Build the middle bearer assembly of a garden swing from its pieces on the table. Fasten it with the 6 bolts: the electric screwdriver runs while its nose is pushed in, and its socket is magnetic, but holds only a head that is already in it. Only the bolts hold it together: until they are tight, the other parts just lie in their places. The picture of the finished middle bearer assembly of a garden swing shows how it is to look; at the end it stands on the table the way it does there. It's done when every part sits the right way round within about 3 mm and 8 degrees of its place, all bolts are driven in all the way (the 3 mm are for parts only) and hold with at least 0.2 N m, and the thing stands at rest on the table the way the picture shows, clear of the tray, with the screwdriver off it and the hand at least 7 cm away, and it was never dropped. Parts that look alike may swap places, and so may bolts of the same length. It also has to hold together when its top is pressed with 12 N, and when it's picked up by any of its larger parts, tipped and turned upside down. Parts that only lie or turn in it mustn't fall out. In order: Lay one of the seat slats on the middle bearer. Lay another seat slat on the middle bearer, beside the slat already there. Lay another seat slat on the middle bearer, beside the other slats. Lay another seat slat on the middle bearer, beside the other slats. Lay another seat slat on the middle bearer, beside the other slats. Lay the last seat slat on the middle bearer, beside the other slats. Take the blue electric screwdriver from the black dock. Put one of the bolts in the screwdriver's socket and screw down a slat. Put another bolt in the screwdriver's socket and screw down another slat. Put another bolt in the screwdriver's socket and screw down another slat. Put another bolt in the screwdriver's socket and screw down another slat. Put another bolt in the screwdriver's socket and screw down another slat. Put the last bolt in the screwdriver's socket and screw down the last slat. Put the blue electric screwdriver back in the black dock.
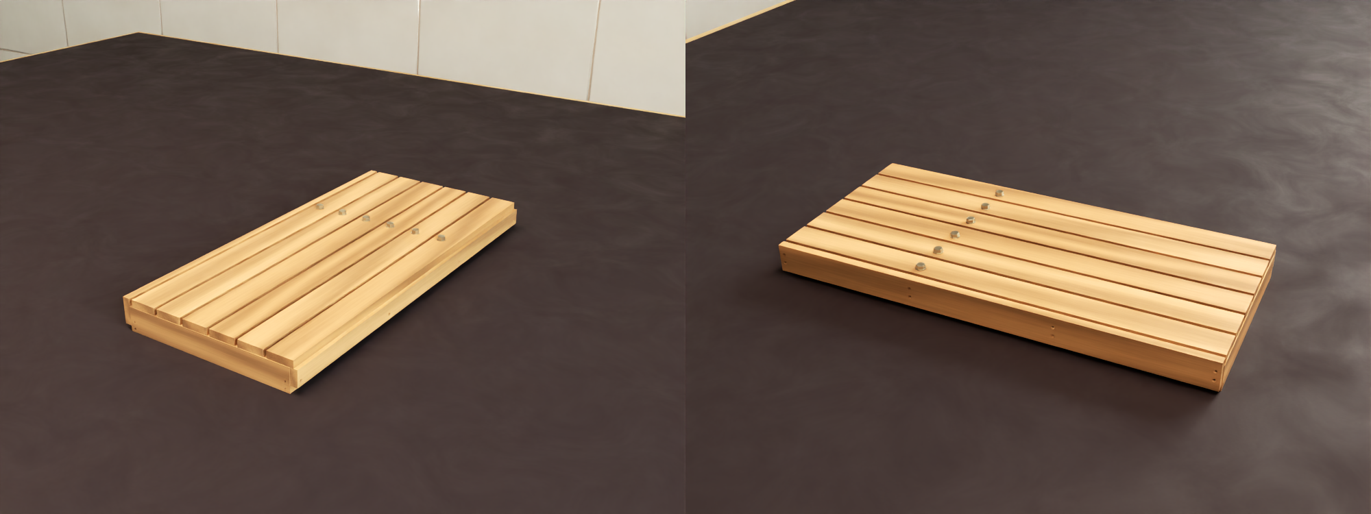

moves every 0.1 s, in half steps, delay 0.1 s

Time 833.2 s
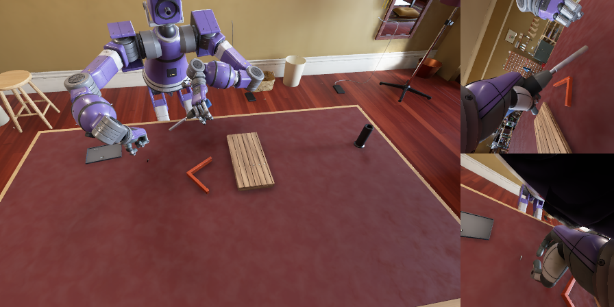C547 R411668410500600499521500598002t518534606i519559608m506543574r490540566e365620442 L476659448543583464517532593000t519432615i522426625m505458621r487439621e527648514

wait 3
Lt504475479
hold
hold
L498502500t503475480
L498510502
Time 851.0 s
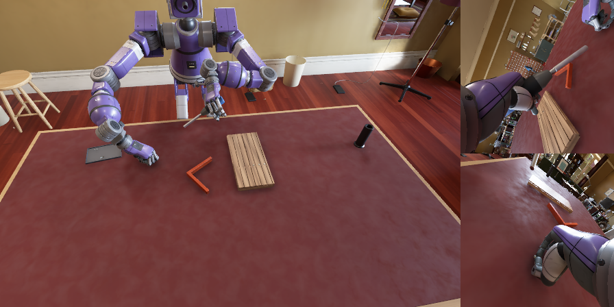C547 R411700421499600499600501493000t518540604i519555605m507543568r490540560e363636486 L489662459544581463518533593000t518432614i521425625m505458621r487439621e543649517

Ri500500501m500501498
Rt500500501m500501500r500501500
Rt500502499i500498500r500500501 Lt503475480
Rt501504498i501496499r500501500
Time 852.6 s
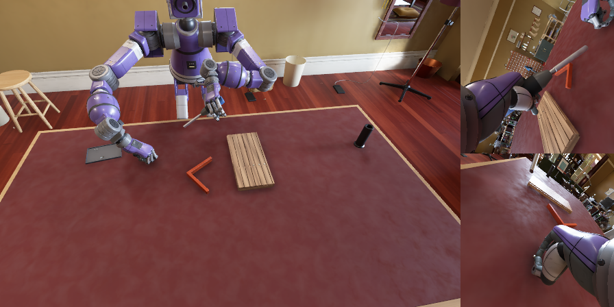C547 R411697421499600499600501493000t518541605i519554607m507545563r489543556e362635487 L489662459544581463518533593000t519432614i521425625m505458621r487439621e543649517

R498482500
hold
hold
hold
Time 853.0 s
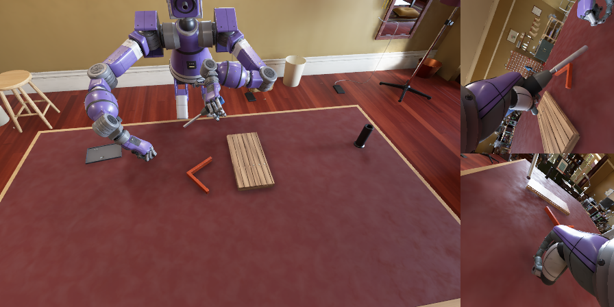C547 R411694421499600499600501493000t518541605i519554607m507545563r489543556e361634487 L489662459544581463518533593000t519432614i521425625m505458621r487439621e543649517

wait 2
R504496504500504500500i501495497
R511486507500510500500
R517480517500518500500 Li500510499
R526482526500528500500e461480521
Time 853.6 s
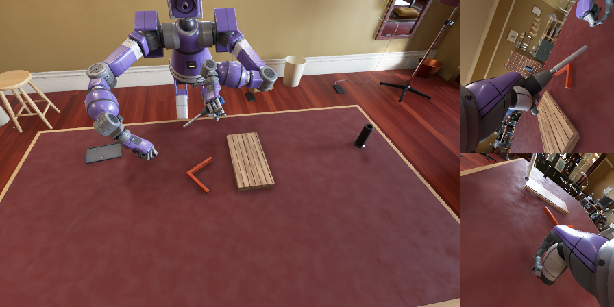C547 R412692422499600500599501490000t518541605i519554607m507545563r489543556e360633488 L489662459544581463518533593000t519432614i521425625m505458621r487439621e543649517

R533484534500534500500
R539486537500538500500
R539486539500538498500
R537484537500538498500
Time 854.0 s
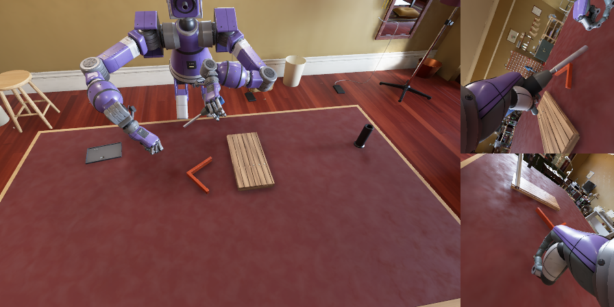C547 R419689428498600500594502466000t518541605i519554607m507545563r489543556e352629492 L489662459544581463518533593000t519432614i522425625m505458621r487439621e543649517

R537484535502538496500 Lm500505498
R534484532504536494500
R530486528507532489500 Lm500506497
R526488520509528481500
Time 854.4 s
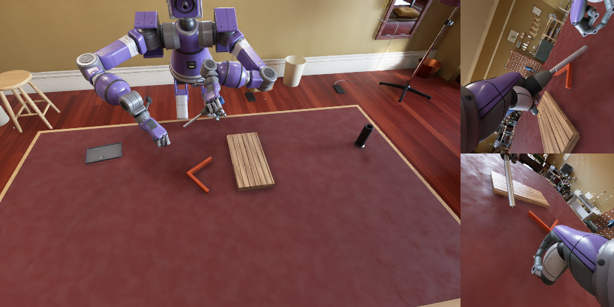C547 R427685436501600501581500441000t518541605i519554607m507545563r489543556e348626494 L489662459544581463517533593000t519432614i522425625m505457622r487439621e543649517

R521492516512524473500e487502511
R517494517514522471500
R515492515514520473500
R517492515514520473500
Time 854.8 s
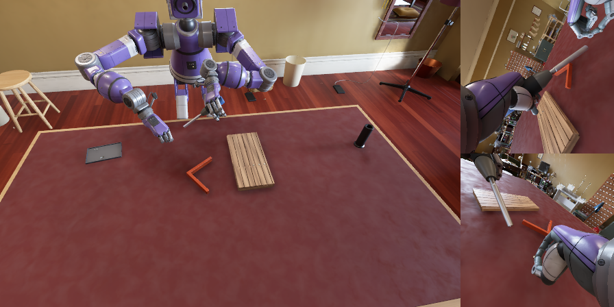C547 R433683441519598507567492426000t518541605i519553607m507545563r489543556e346627497 L489663459544581463518533593000t519432614i522425625m505457621r487439621e543650517

R517496515518520473500
R517496515518520473500
R517494515518520475500
R515494517520518474500
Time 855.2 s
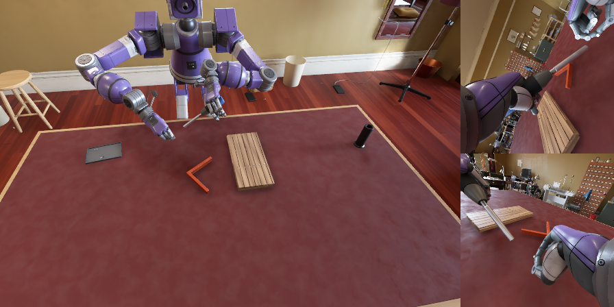C547 R437681444541590514552490415000t518541605i519553607m507545563r489543556e344630500 L489662459544581463518533593000t519432614i522425625m505457621r487439621e543650516

R515494517520518474500
R517494517520518474500
R519494515517512481500
R521492512511508489500
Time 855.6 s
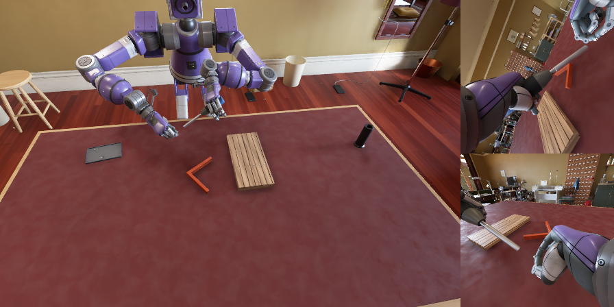C547 R442679448559578520538495408000t518541605i519553607m507545563r489543556e342632502 L489662459544581463518533593000t519432614i522425625m505457621r487439621e543650516

R519492507504504494500
hold
R500498500500500500500
hold
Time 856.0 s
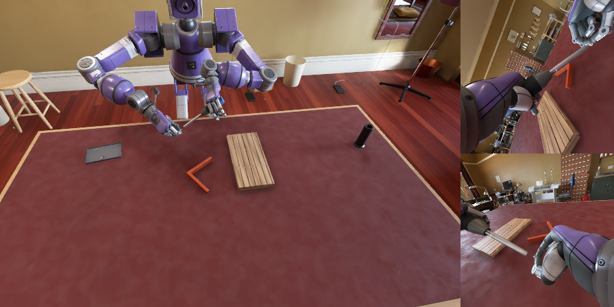C547 R446678450565573522535497406000t518541605i519553607m507545563r489543556e343634502 L489662459544581463517533593000t519432614i522425625m505457621r487439621e543650516

R500500500
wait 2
Ri501494496
hold
Rt500504499
hold
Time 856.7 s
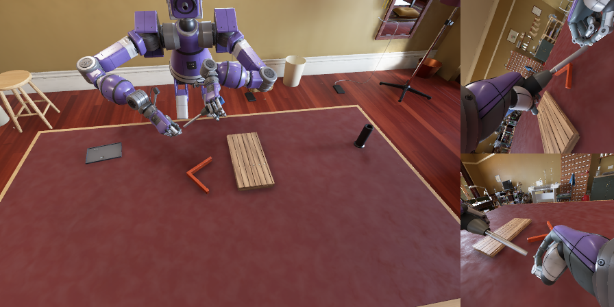C547 R445678449565573522535497406000t518541605i519553607m507545563r489543556e343633502 L489662459544581463518533593000t519432614i522425625m505457621r487439621e543650516

hold
Lm500507496
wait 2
R502498504 Lm500506497
R509492507
R513490507
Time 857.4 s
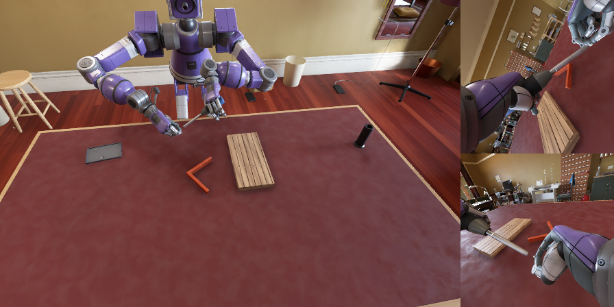C547 R446678450565573522535497406000t518541606i519553607m507545563r489543556e343634502 L489662459544581463518533593000t519432614i522425625m505458621r487439621e543650516

R510492505 Lt504475479
R508494503
R506494504t500503499
R504496504 Lt503475480
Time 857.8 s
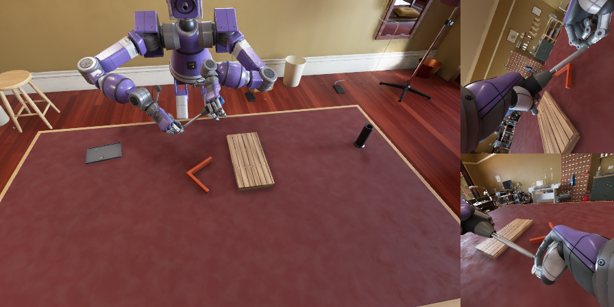C547 R448676451565573522535497406000t518541606i519553607m507545563r489543556e343634501 L489662459544581463518533593000t519432614i522425625m505457621r487439621e543650516

hold
hold
hold
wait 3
R502500500502498502500
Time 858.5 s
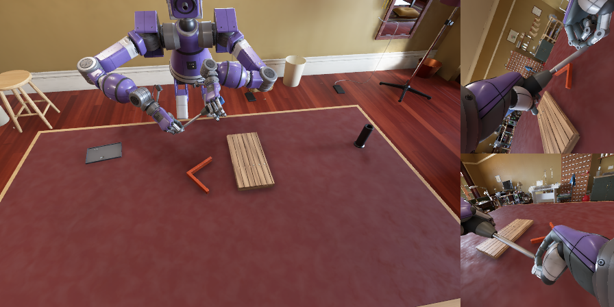C547 R448676451565573522535497406000t517541606i519553607m507545563r489543556e343634501 L489662459544581463518533593000t519432614i522425625m505457621r487439621e543650517

R502502500508494503500e507486489
R502502498514490505500
R500500496521488506500
R500500496525484508500
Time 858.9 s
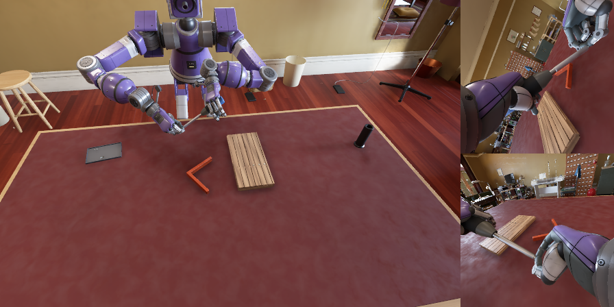C547 R448676451561573531540506408000t517541606i519553607m507545563r489543556e345632499 L489662459544581463518533593000t519432615i522426625m505457621r487439621e543649517

R500498498525482508500
R502500498525482508500
R502502498525484508500
R502500498523486508500
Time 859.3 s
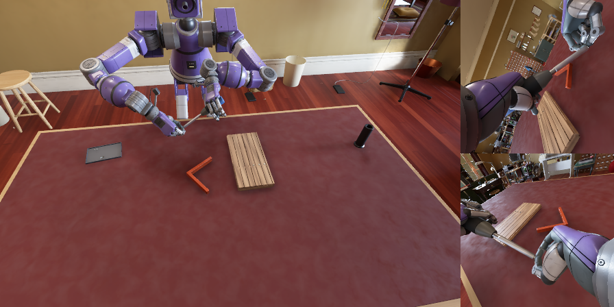C547 R448676452551568552550525417000t517541606i519553607m507545563r489543556e351631493 L489662459545581463517533593000t519432615i522426625m505457621r487439621e543649517

R502498498521486506500
R500498498514490505500
hold
R500500500
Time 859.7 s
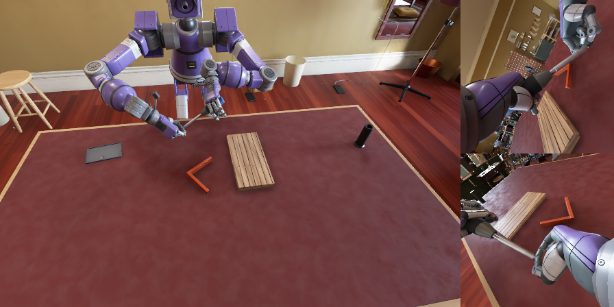C547 R448675452544562565555538426000t517541606i519553607m507545563r489543556e357632489 L489662459544581463517533593000t519432615i522426625m505457621r487439621e543649517

hold
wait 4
R500502500
Ri502494495
hold
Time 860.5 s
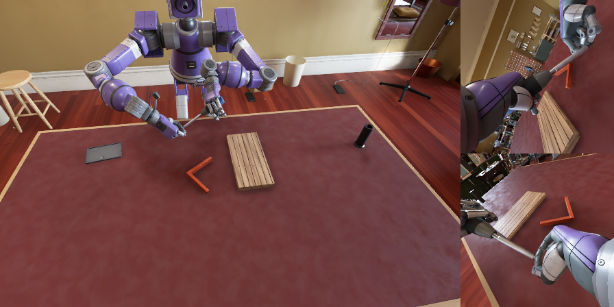C547 R448676452544563565555538426000t517541606i519553607m507545563r489543556e357632489 L489662459544581463517533593000t519432615i522426625m505457621r487439621e543649517

hold
R500500502
hold
hold
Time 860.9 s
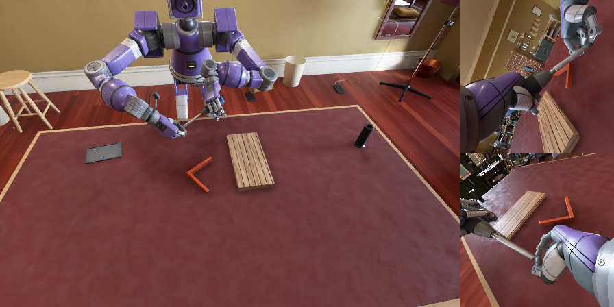C547 R448676452544563565555538426000t518541606i521553607m507545563r489543556e357632489 L489662459544582463518533593000t519432615i522426625m505457621r487439621e543649517

hold
Rt501503499
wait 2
R504498500506496502500
R506498500512492505500
R506498500519488507500
R506498500523484506500e544494475
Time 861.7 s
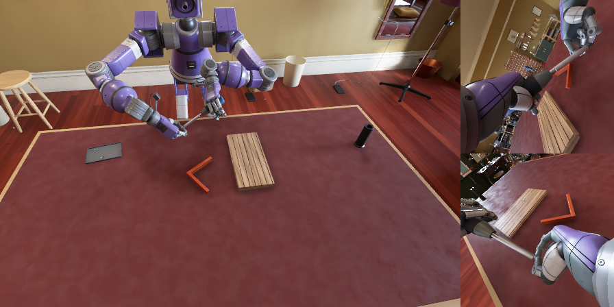C547 R448676452541560569557542429000t518541606i521553607m507545563r489543556e360632487 L489662459544581463517533593000t519432615i522426625m505457621r487439621e544649517

R504498500525482508500
R504496500525482508500
R504498500527482508500
R504500500527482508500
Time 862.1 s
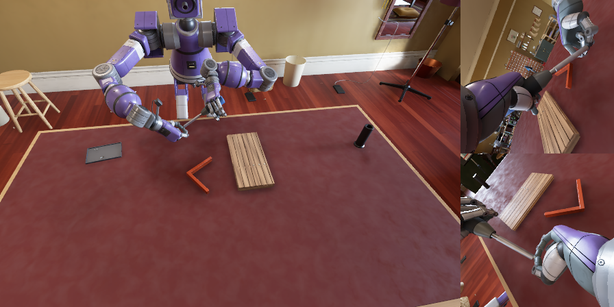C547 R448675452528549583561557445000t518541606i521553607m507545563r489543556e370632482 L489662459544582462517533593000t519432615i522426625m505457621r487439621e544649517

R504498502521486506500
R504498502516488505500
R502498502510492503500t502503499
hold
